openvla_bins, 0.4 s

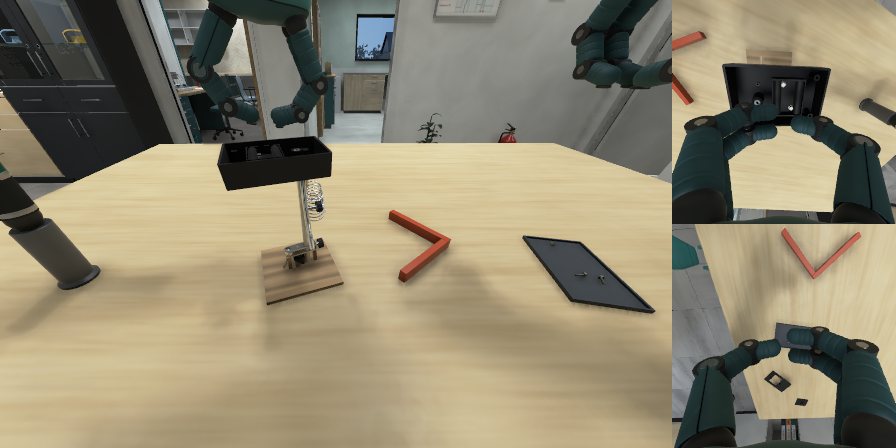R 255 -119 196, 2 82 57, 1 -57 82, 6, tips 0 -12 129, 12 11 131, -12 11 131. L -77 -110 248, -11 83 54, -94 9 -33, 13, tips 0 16 130, 12 -14 131, -12 -14 131. Base. Head 0 35. Camera 273, 0 -82 -57

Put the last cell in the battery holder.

128 128 128 128 128 128 12 128 128 128 128 128 128 128 128 128 146 110 142 135 139 112 25 128 128 128 128 128 128 128 128 128 128 128 128 128 128
